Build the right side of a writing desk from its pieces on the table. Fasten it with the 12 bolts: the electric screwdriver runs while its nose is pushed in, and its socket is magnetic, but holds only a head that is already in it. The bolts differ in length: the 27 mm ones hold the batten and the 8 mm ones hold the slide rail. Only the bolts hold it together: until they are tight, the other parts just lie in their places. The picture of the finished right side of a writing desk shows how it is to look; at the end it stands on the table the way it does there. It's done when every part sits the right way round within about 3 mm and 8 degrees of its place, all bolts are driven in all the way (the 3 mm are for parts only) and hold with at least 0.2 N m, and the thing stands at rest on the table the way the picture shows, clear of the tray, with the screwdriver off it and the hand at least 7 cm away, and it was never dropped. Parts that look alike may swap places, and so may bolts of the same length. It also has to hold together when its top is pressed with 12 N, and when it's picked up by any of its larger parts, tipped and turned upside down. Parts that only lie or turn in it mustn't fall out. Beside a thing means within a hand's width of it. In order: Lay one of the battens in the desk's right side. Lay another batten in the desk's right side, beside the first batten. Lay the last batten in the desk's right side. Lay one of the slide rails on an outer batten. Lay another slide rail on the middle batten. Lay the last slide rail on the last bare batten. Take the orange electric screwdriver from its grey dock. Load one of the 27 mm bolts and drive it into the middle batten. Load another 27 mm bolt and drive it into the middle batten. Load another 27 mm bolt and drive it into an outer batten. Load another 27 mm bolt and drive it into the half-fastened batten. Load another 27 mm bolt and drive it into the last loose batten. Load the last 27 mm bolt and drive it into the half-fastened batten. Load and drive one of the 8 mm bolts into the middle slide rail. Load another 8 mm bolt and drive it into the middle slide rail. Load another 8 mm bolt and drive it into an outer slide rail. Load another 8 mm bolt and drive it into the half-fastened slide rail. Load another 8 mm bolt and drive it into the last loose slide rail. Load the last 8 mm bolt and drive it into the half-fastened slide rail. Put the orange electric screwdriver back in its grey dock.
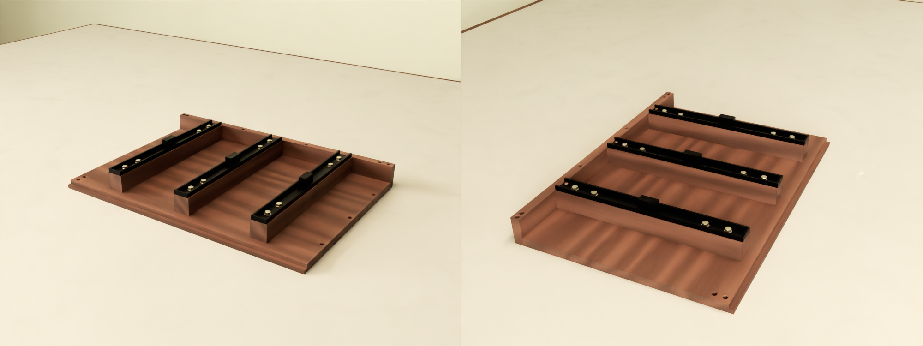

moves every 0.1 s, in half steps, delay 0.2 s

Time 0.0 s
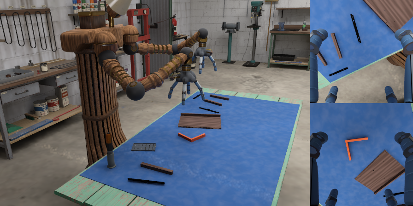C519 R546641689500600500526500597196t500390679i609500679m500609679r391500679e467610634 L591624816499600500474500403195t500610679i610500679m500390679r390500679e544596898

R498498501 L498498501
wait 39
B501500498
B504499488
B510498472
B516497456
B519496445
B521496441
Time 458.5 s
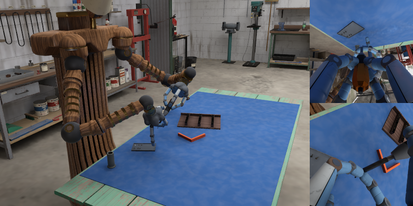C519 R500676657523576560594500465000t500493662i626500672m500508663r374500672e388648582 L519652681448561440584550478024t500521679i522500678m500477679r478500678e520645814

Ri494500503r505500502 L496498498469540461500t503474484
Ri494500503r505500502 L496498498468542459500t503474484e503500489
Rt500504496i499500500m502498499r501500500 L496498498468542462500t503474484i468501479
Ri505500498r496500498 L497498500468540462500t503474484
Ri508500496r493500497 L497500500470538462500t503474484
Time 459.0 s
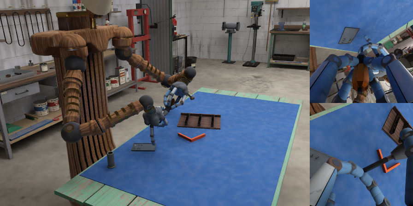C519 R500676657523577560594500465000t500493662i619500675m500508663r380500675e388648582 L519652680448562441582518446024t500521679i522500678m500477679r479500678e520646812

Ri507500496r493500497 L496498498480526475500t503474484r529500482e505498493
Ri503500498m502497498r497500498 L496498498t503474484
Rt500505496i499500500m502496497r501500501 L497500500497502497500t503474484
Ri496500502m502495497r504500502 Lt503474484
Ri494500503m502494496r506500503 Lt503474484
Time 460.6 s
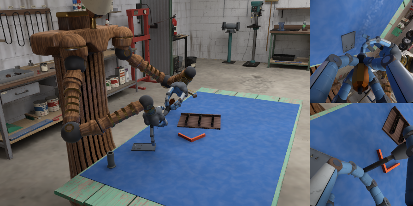C519 R500676657523576560594500465000t500494662i625500673m499507663r376500673e387648583 L519652680448562441565484426024t500521679i522500678m500476679r479500678e519647811

R484524477i505500497r495500497 L499496501t503474484
R484522482i504500497r496500498 Lt503474484
R489512491t500501499i503500498m499498498r497500498 Lt503474484
R494506497i503500498 Lt503474484
Rr496500496 Lt503474484m499538474
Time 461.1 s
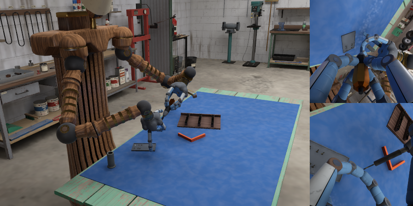C519 R496682652523576560594500465000t500494662i634500667m501507663r365500667e381649583 L519652680448562442565484426024t500521679i522500678m500477679r478500678e519647811

Lt503474484i468500479
Lt503474484
Ri501500500 Lt503474484
Lt503474484
Lt503474484
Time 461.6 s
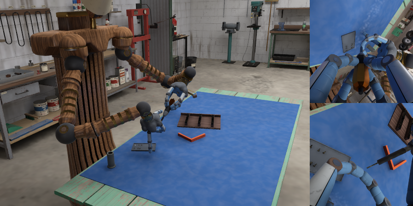C519 R496683651523576560594500465000t500493662i637500665m500507662r365500667e380649583 L519652680448562442565484426024t500521679i522500678m500477679r478500678e519647811

Ri503500498 Lt503474484
Lt503474484
R499498501 Lt503474484
Lt503474484
Lt503474484
Lt503474484
Lt503474484
Lt503474484
Lt503474484
R497498500i503500498r495500496 L500496503t503474484
R488496492t500497501i504500497m500502500 L507488507t503474484
R475492485497494497500i505500496r495500496 L518480516501500501500t503474484
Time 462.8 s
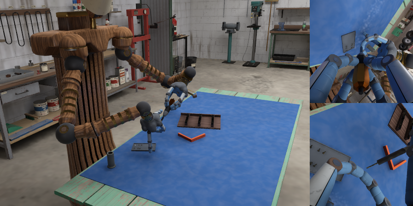C519 R496683651523576560594500465000t500493662i639500663m500507662r365500667e380649583 L519652680448562442565484426024t500521679i522500678m500476679r478500678e519647811

R464490482486476485500t500495500i504500496m500505500r495500496 L536474530508494503500t503474484
R460490486476458474500t500496500i503500497r495500496 L551472543515486508500t503474484m500538474
R469496499470444468500r495500496 L563478556529472514500t503474484e526446531
R481504512467436468500r495500496 L568486562543460520500t503474484
R485508516467434468500r495500496e529460473 L572492564547452522500t503474484e530428532
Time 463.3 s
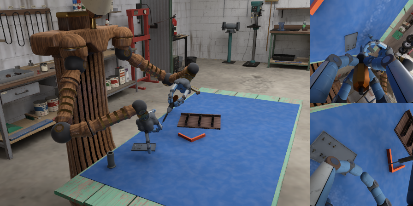C519 R489681648522580556597486482003t500488663i644500659m500511662r362500664e375646581 L527647686449565443569491428024t500521679i522500678m500477679r478500678e522642813

R484508515467432468500r495500495 L571492560547448522500t503474484
R481506515470430470500 L570492561547444519500t503474484
R480506516470430473500r496500496 L568494562545442516500t503474484e520432528
R481506518470428476500r497500497 L565494562543442514500t503474484i469501480
R482504516473426479500r497500497 L564494561542440513500t503474484
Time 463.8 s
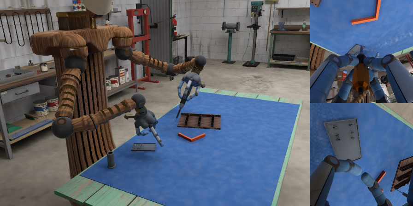C519 R484683651516589542577462551006t500487663i646500658m500512662r358500661e381636574 L547646704459578453591531473024t500521679i522500678m500477679r478500678e529624823

R481506515472426482500e552446479 L567496564539438510500t503474484e512436519
R482506513474426483500r497500497 L569496566538436509500t503474484
R482506516476424486500r497500497 L571492562537434507500t503474484
R482506516476424489500r497500497 L570492558535434506500t503474484e513442505
R482506516476424492500r497500497 L566494556532434503500t503474484
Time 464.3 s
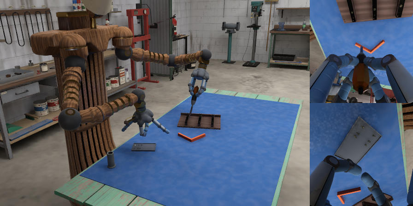C519 R479686655511596526514473595006t500487663i646500658m500512662r360500663e393622568 L567646722473590466582540541024t500521679i522500678m500477679r478500678e531607831

R482508516478422493500r497500497 L561494558530432500500t503474484
R484508515480422496500 L563494559527430497500t503474484e507456505
R484510515480424499500r495500496 L566492559526430495500t503474484
R487526512483430502500r494500495 L565492562524430494500t503474484
R490542509487440504500r495500496 L564498561522432491500t503474484e506468497
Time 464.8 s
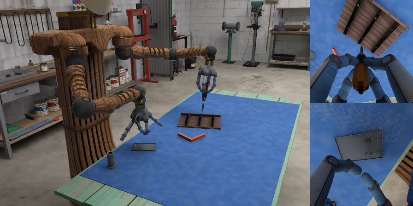C519 R475688659504599510442494581006t500487663i646500658m500512662r363500665e412608567 L587646739487597482534522591024t500521679i521500678m500477679r478500678e533593833

R494542505493464501500r495500496 L553514549516442491500t503474484
R496532501497488500500r495500496 L538528533512456492500t503474484
R496518501r495500496 L519534518507476493500t503474484
R497506500 L503528506t503474484
L496516501t503474484
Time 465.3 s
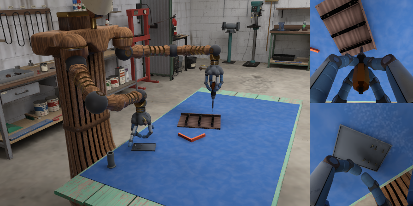C519 R473698661500600500412500548006t500487663i646500658m500512662r357500661e425605571 L604649754499600495478504597024t500521679i521500678m500477679r478500678e534588834

Rr498500498 Lt503474484
Lt503474484
Lt503474484
Lt503474484
Lt503474484
Lt503474484
